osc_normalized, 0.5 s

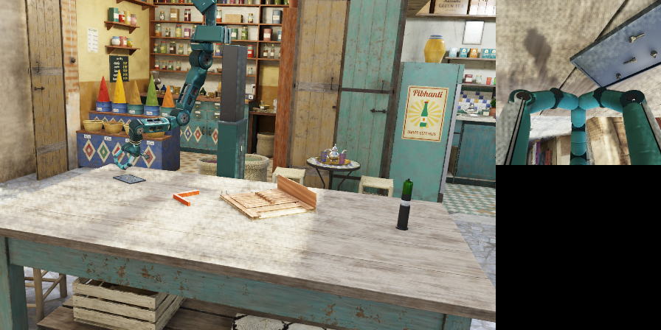R 383 353 37, 37 36 -86, -3 93 38, 0, tips 0 -9 137, 7 4 137, -6 3 134. Base. Camera -733 2298 605, 21 -95 -23, -97 -23 5

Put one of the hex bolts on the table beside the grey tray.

[-0.229, -0.164, -0.085, -0.411, 0.187, 0.555, 1.00, 0.000, 0.000, 0.000, 0.000, 0.000, 0.000, -0.006, 0.000, 0.001, 0.000, 0.000, 0.000]
